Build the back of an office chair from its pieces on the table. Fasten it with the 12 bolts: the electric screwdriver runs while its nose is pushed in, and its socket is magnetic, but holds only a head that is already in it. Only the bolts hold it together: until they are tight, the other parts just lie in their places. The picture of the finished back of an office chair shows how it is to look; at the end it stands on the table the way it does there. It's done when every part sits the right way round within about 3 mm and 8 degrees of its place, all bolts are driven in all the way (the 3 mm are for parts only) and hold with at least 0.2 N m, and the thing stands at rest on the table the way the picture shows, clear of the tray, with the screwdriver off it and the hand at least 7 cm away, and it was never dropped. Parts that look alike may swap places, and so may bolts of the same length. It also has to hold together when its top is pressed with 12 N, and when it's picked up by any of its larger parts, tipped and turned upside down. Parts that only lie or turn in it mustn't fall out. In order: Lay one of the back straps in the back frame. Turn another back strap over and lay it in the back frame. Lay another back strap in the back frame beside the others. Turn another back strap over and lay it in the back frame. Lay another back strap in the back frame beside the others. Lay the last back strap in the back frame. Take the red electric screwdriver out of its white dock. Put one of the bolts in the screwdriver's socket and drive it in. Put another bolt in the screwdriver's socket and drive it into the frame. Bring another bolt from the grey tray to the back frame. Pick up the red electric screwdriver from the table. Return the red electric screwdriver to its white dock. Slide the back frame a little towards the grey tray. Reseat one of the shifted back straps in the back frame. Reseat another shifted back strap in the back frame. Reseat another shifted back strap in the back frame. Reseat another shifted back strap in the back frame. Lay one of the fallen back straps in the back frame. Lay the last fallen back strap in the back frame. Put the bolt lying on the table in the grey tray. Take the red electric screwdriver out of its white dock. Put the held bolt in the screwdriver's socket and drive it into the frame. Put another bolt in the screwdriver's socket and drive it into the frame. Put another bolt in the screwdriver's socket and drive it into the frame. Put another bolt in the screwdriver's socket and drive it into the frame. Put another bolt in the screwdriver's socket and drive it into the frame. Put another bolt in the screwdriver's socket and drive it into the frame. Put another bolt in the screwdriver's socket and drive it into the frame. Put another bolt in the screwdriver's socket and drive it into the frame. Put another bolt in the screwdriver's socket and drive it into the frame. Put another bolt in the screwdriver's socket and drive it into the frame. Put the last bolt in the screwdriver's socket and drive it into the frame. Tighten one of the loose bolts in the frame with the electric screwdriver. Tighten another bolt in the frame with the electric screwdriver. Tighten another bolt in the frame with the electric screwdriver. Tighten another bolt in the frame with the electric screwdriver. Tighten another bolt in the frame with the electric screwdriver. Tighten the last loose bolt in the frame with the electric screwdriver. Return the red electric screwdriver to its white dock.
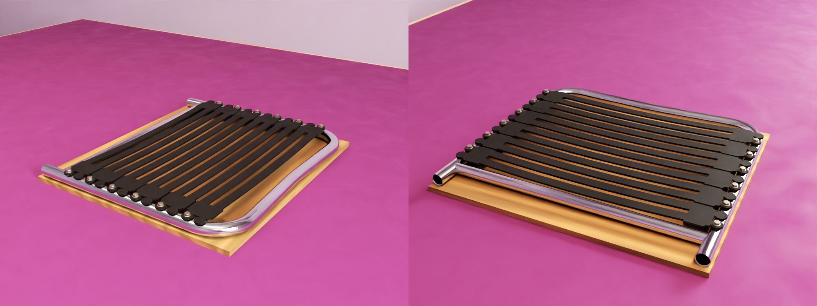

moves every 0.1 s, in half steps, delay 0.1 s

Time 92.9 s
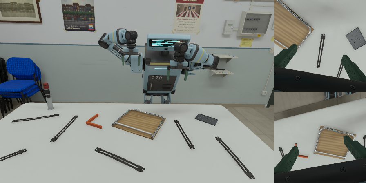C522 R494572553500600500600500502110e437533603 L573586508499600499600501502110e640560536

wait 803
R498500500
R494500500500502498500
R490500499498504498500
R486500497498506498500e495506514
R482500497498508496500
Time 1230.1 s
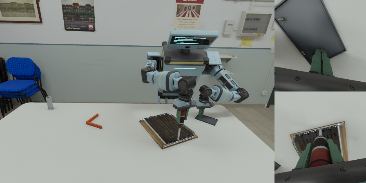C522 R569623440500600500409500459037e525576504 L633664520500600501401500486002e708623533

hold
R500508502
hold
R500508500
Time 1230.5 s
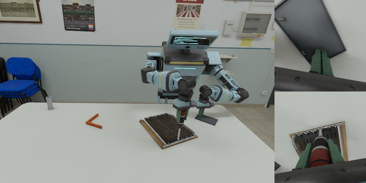C522 R569623441500600500409500459037e525577504 L633664520500600501401500486002e708623533

hold
hold
R500506500
R500500500
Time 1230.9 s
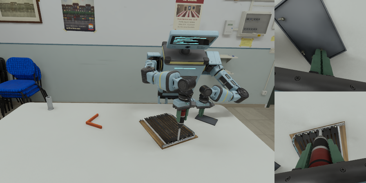C522 R569624440500600500409500459037e525577504 L633664520500600501401500486002e708623533

R500498500
R500500502
hold
hold
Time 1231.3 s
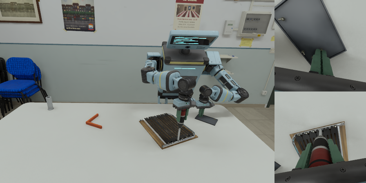C522 R569623441500600500409500459037e525576504 L633664520500600501401500486002e708623533

hold
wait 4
R500504500
R500508498
R500510498
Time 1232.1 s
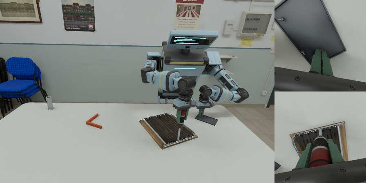C522 R569623440500600500409500459037e525577504 L633664520500600501401500486002e708623533

hold
hold
hold
hold
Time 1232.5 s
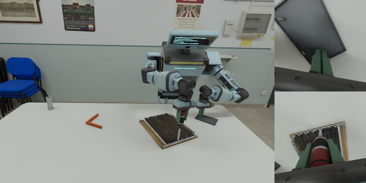C522 R569624440500600500409500459037e525577504 L633664520500600501401500486002e708623533

hold
R500508498
hold
R500502498
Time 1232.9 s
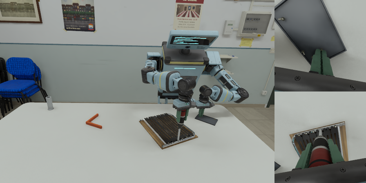C522 R569624440500600500409500459037e525577504 L633664520500600501401500486002e708623533

R500498500
R500498500
hold
hold
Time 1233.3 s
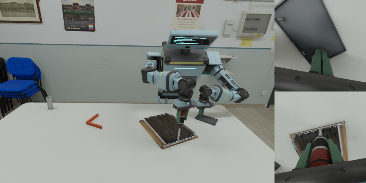C522 R569623440500600500409500459037e525577504 L633664520500600501401500486002e708623533

hold
hold
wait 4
R500500500
hold
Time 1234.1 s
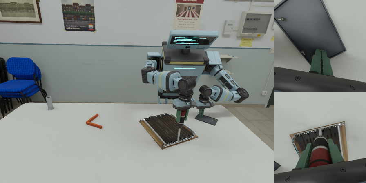C522 R569623440500600500409500459037e525577504 L633664520500600501401500486002e708623533

R500498500500496500500
R500498500500494500500
R500496500500494500500
R500492500
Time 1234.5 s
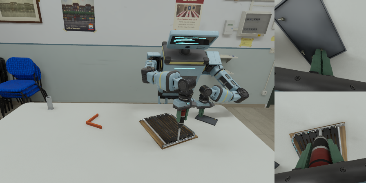C522 R569623440500600500410500457037e525577504 L633664520500600501401500486002e708623533

R500488500
R500486500
hold
hold
